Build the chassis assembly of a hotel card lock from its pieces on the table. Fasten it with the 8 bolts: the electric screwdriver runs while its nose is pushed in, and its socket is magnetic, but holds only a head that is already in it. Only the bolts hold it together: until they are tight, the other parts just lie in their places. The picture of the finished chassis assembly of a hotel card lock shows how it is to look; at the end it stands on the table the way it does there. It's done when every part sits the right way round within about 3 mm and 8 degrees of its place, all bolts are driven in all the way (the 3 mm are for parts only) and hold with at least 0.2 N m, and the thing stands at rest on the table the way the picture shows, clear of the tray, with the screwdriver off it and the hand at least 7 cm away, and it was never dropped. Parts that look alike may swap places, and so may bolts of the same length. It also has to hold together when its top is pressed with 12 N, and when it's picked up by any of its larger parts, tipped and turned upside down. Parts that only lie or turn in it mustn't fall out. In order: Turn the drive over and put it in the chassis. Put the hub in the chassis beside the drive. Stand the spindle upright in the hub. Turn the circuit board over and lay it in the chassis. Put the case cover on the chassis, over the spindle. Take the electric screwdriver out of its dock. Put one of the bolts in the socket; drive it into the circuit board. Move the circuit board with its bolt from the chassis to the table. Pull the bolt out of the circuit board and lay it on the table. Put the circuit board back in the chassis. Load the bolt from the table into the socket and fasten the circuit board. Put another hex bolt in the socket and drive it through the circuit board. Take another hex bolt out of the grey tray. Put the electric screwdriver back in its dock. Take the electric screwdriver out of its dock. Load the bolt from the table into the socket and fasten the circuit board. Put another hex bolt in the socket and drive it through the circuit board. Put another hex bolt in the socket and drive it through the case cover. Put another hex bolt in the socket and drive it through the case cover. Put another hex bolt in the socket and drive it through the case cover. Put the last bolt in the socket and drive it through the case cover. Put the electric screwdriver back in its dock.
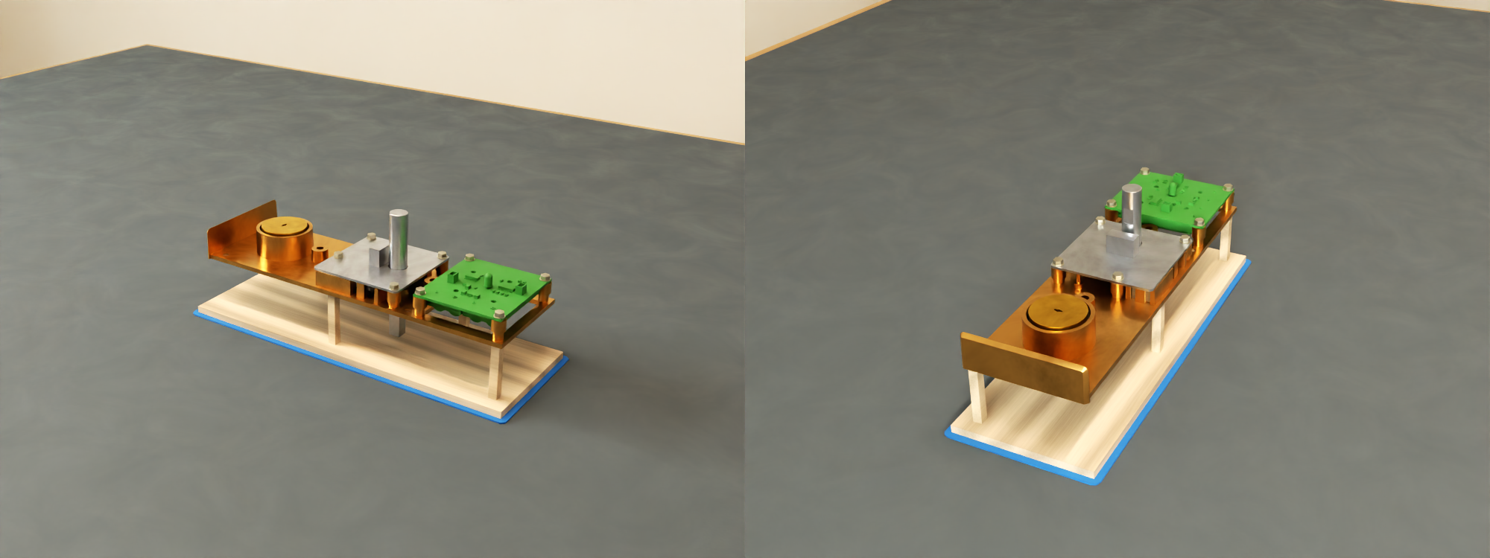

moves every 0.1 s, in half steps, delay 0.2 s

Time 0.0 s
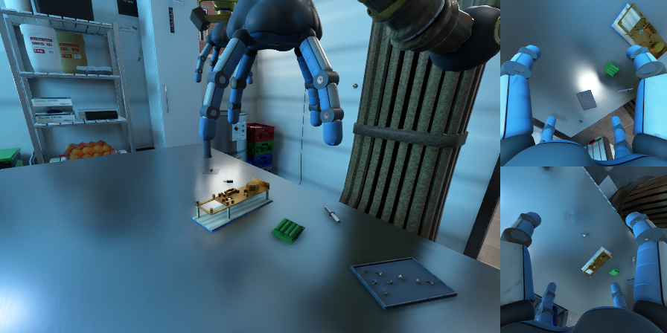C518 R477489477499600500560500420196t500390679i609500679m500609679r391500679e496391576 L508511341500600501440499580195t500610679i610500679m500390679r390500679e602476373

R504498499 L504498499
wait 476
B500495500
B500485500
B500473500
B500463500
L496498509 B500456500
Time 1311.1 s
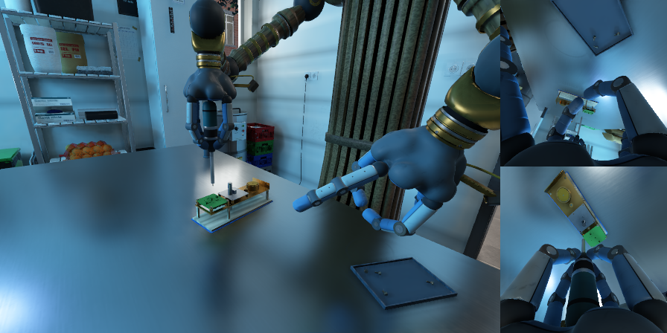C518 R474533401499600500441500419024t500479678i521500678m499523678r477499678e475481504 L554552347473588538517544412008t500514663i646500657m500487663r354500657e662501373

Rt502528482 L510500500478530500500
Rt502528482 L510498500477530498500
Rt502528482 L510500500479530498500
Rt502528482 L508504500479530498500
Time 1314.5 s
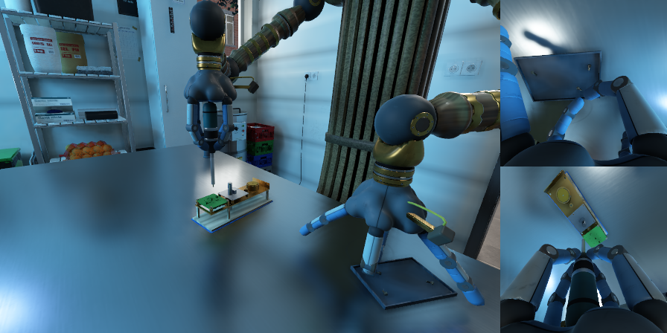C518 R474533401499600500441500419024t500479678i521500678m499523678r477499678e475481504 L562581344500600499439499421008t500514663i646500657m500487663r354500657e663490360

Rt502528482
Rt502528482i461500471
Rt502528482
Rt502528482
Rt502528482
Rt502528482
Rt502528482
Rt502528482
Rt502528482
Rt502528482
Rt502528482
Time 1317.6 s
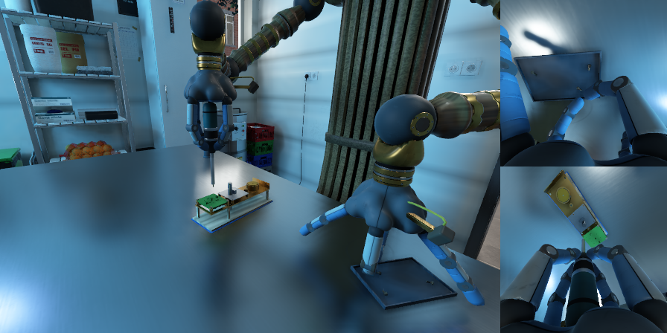C518 R474533401499600500441500419024t500479678i521500678m499523678r477499678e475481504 L562581344500600499439499421008t500514663i646500657m500487663r354500657e663490360

Rt502528482
Rt502528482r539502471
Rt502528482
Rt502528482
Rt502528482
Rt502528482r539501471
Rt502528482
Rt502528482
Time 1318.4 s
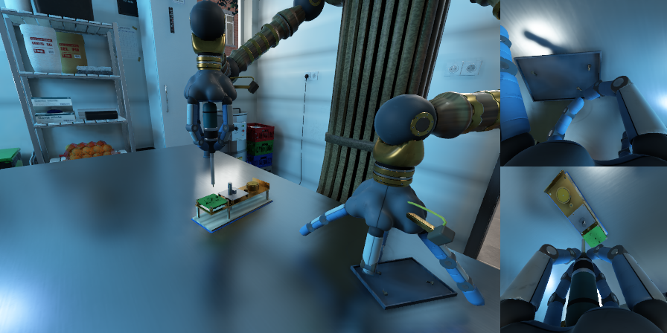C518 R474533401499600500441500419024t500479678i521500678m499523678r477499678e475481504 L562581344500600499439499421008t500514663i646500657m500487663r354500657e663490360

Rt502528482
Rt502528482
Rt502528482
Rt502528482
Rt502528482
Rt502528482
R500506502t502528482e498496498
R500518502t502528482
R501520504t502528482
R501516504t502528482
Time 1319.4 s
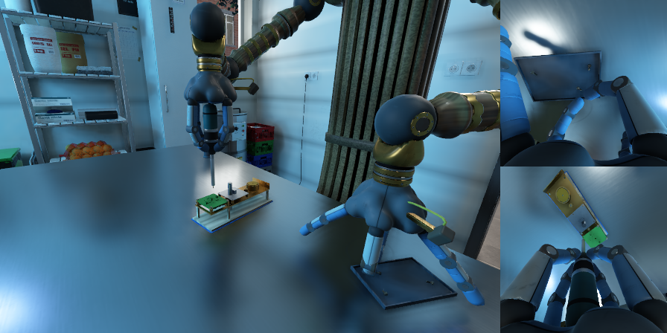C518 R474535401499600500441500419024t500479678i521500678m499523678r477499678e475482504 L562580344500600499439499421008t500514663i646500657m500487663r354500657e663490360

R501510504t502528482
R501504504t502528482
R501500504t502528482
Rt502528482
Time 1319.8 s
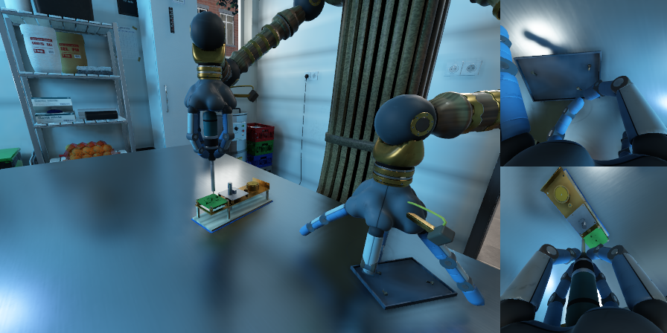C518 R474538401499600500441500419024t500479678i521500678m499523678r477499678e476483505 L562581344500600499439499421008t500514663i646500657m500487663r354500657e663490360

R500500502t502528482
R500502502t502528482
Rt502528482
R501496504t502528482
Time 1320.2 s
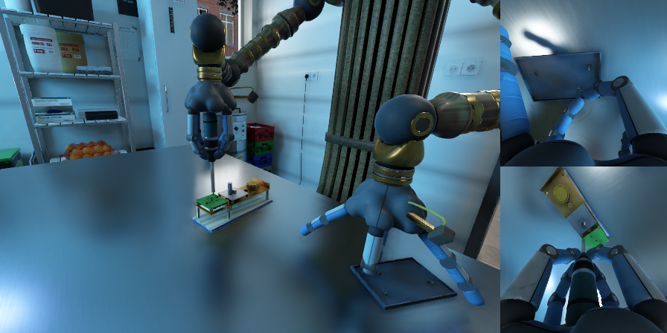C518 R474539401499600500441500419024t500479678i521500678m499523678r477499678e476483505 L562581344500600499439499421008t500514663i646500657m500487663r354500657e663490360

Rt502528482
Rt502528482
Rt502528482
Rt502528481
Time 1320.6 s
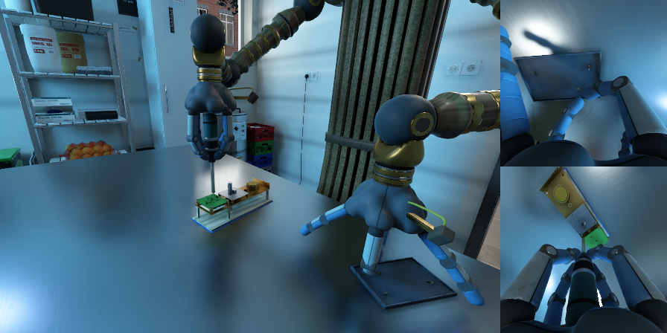C518 R474539401499600500441500419024t500479678i521500678m499523678r477499678e476483505 L562581344500600499439499421008t500514663i646500657m500487663r354500657e663490360

Rt502528481
Rt502528482
Rt502528482
Rt502528482
Rt502528481
R500498502t502528481
R500504502t502528482
R501508504t502528482i461500471
R501512504t502528482
Rt502528481
Rt502528481
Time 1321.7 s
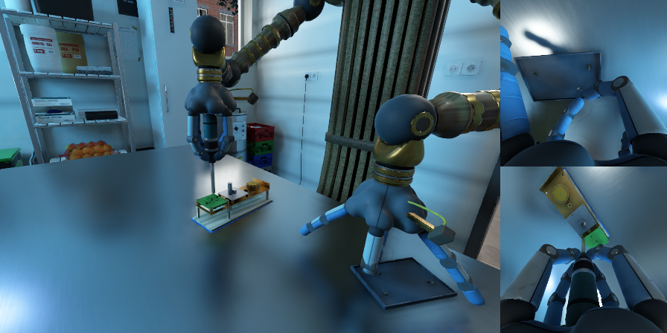C518 R474540401499600500441500419024t500479678i521500678m499523678r477499678e477484505 L562580344500600499439499421008t500514663i646500657m500487663r354500657e662490360

Rt502528482
R501508504t502528482
Rt502528482
Rt502528481
